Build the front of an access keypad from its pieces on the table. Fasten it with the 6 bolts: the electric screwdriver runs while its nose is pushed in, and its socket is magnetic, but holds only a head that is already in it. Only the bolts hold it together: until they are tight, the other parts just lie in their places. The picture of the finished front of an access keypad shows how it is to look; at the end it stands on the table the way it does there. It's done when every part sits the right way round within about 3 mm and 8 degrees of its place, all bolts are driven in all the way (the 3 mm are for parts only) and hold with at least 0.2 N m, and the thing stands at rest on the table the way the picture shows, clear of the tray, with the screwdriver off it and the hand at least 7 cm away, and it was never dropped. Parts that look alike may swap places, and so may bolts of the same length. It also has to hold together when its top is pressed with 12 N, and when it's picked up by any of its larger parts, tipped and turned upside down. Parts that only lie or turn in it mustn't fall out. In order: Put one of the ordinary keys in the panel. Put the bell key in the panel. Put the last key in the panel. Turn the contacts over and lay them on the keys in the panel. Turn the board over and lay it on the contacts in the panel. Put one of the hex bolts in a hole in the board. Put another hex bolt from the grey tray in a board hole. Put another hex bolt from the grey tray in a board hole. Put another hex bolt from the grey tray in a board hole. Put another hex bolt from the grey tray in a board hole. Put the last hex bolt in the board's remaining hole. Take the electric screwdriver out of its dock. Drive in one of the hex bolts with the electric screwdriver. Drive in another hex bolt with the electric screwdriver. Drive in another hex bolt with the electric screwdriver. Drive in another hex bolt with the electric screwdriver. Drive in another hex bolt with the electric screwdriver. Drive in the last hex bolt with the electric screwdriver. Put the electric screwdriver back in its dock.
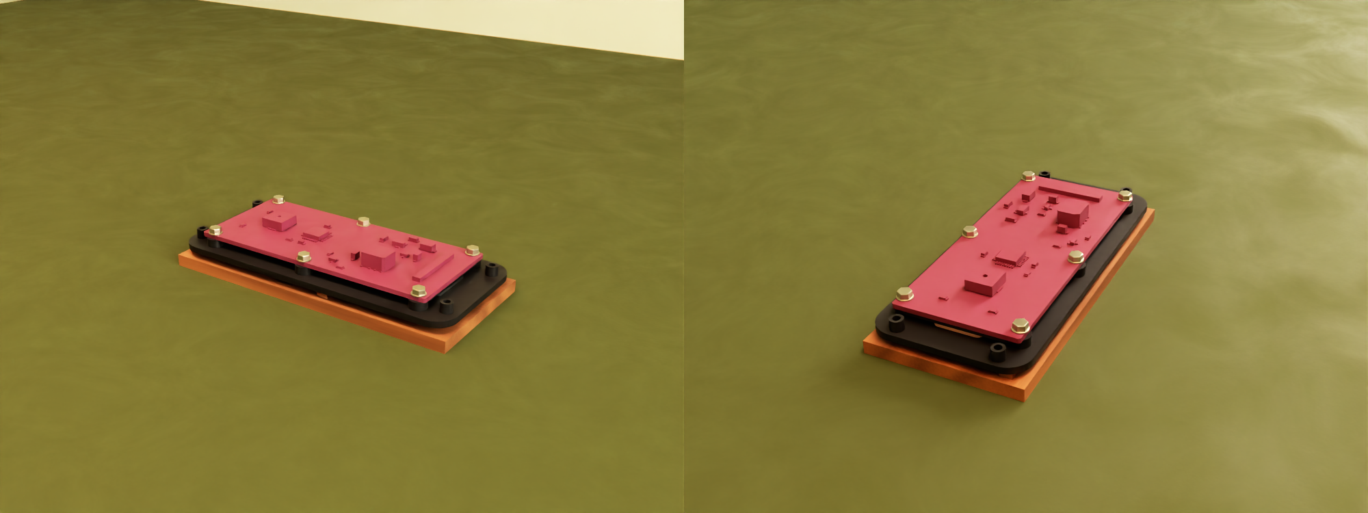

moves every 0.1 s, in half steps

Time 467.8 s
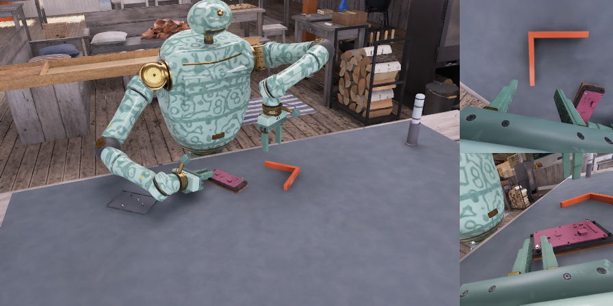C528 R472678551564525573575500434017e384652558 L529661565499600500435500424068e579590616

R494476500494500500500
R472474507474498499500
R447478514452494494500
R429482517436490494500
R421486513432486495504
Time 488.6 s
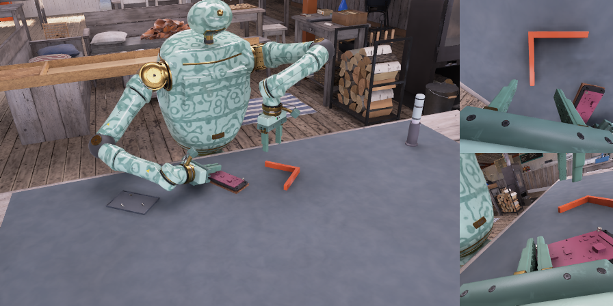C528 R480678561572525565567500426006e379650560 L529661565499600500435500424068e579590616

hold
hold
hold
hold
hold
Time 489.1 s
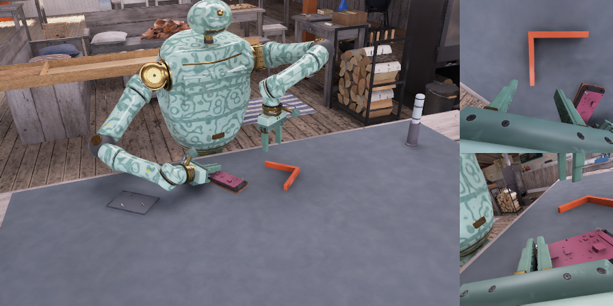C528 R480678561572525565567500426006e379650560 L529661565499600500435500424068e579590616

hold
hold
Re502508507
hold
hold
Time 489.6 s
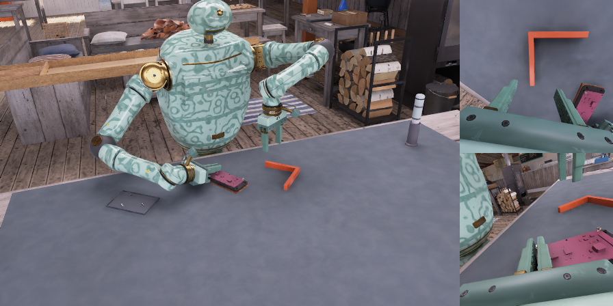C528 R480678561572525565567500426006e380651561 L529661565499600500435500424068e579590616

hold
hold
hold
hold
hold
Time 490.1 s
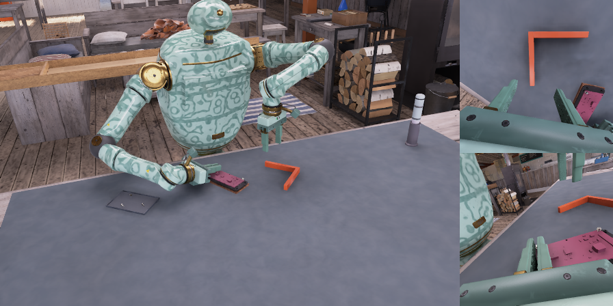C528 R480678561572525565567500426006e380651561 L529661565499600500435500424068e579590616

hold
hold
hold
hold
hold
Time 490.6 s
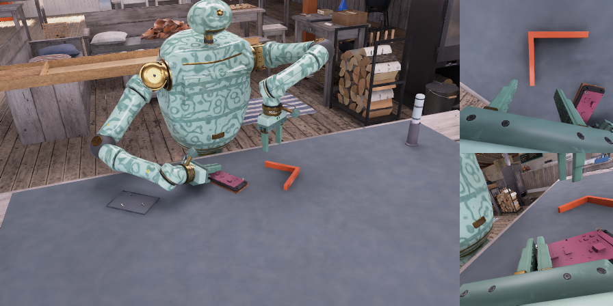C528 R480678561572525565567500426006e380651561 L529661565499600500435500424068e579590616

hold
hold
hold
hold
hold
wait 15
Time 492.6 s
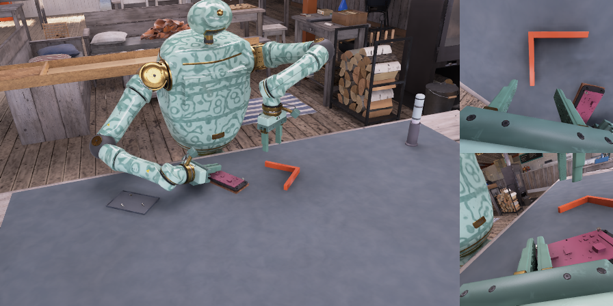C528 R480678561572525565567500426006e380651561 L529661565499600500435500424068e579590616

hold
hold
hold
hold
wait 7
Re505520512
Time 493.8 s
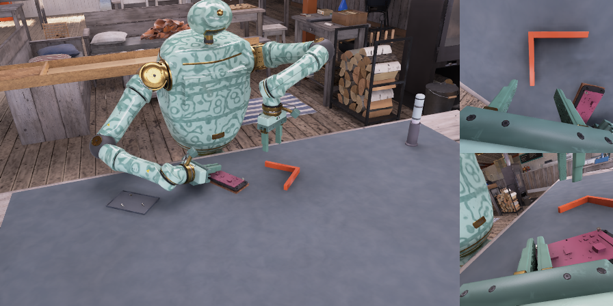C528 R480678561572525565567500426006e380651561 L529661565499600500435500424068e579590616

Re510534525
Re513540530
Re516538530
Re514530523
hold
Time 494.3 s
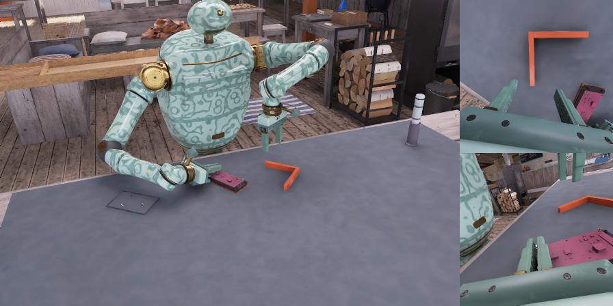C528 R480678561572525565567500426006e383660567 L529661565499600500435500424068e579590616

hold
hold
hold
hold
hold
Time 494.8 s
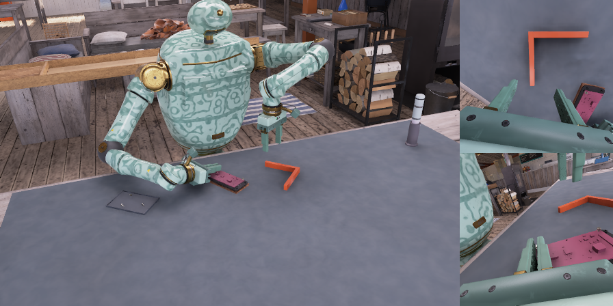C528 R480678561572525565567500426006e383660568 L529661565499600500435500424068e579590616

hold
hold
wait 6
R499502501500500500514
R499502501500500500506
hold
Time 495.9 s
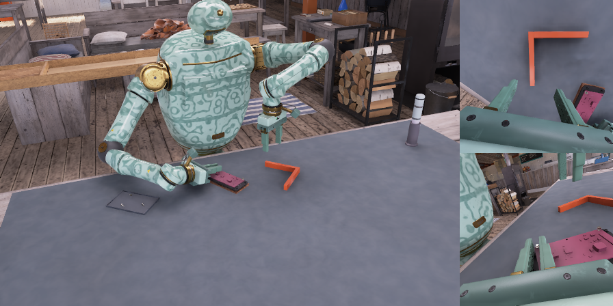C528 R480678561572524565567500426012e383660568 L529661565499600500435500424068e579590616

hold
R501494501500500500505
R501482501
R497468497503504508506
R487450491511512523500
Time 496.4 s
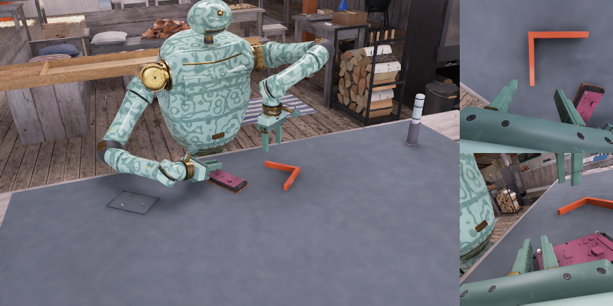C528 R480674561572527564565505424018e382659567 L529661565499600500435500424068e579590616

R479438484518522537500
R473434482521528543500
R473434479524532543500
R475434477525534541500
R476434476526536540500
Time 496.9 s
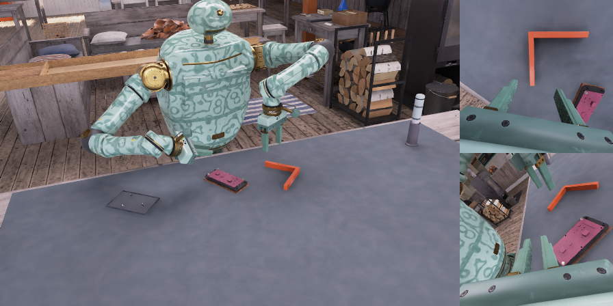C528 R473656555575544550533541415018e372647564 L529661565499600500435500424068e579590616

R475432474526538537500e472452489
R475434477526540534500
R475432477526542534500
R475432477526544531500
R475438477526546528500
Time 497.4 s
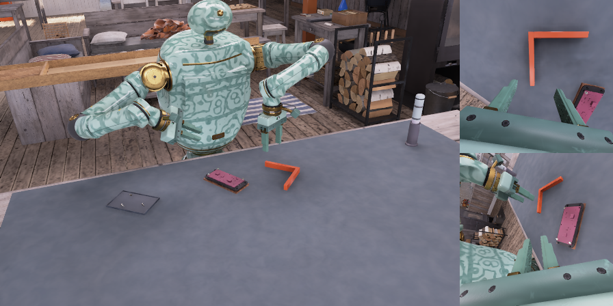C528 R466638549575557533485563424018e365632561 L529661565499600500435500424068e579590616

R473442479528546525500
R472450480530548524500
R471460479530548524500
R471470479532548524500e485458508
R471480479534548522500
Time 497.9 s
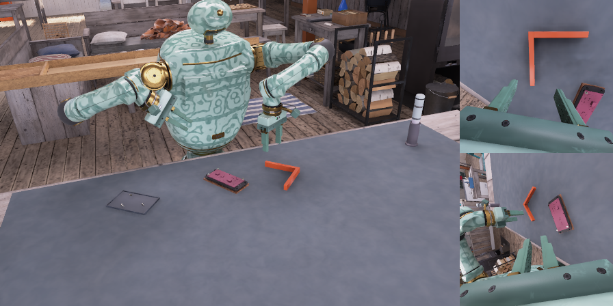C528 R459627544572567517443572460018e359618562 L529661565499600500435500424068e579590616

R471490479534550522500
R471496479534552522500e489470509
R468498479534552522500e495486506
R468500479534554519500
R468502479532556518500e493484507
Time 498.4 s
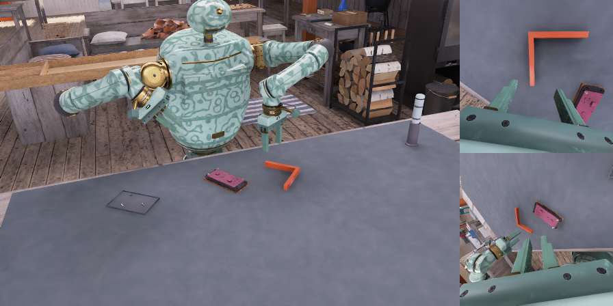C528 R451626538564576507424563516018e356611565 L529661565499600500435500424068e578589617

R468502479531556517500
R471502479529556515500
R469506480529558515500
R468514482529558515500
R468522479529558515500
